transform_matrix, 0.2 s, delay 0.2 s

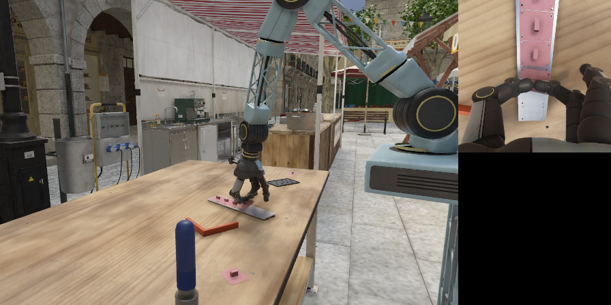R 619 10 800, 17 -10 -98, -26 -96 5, 0, tips 0 -15 159, 30 95 176, 0 8 160, -30 94 176. Base. Camera 82 1012 1177, 51 -84 -16, -86 -52 0
matrix: 0.951 -0.258 0.170 0.619 -0.245 -0.965 -0.096 0.010 0.188 0.049 -0.981 0.800; gripper: 0.000; thumb: 0.000 -0.015 0.159; index: 0.030 0.095 0.176; middle: 0.000 0.008 0.160; ring: -0.030 0.094 0.176
base: 0.000 0.000 0.000

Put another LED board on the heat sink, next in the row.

matrix: 0.950 -0.263 0.171 0.621 -0.249 -0.964 -0.097 0.006 0.190 0.050 -0.981 0.798; thumb: 0.000 -0.008 0.155; middle: 0.000 -0.001 0.154
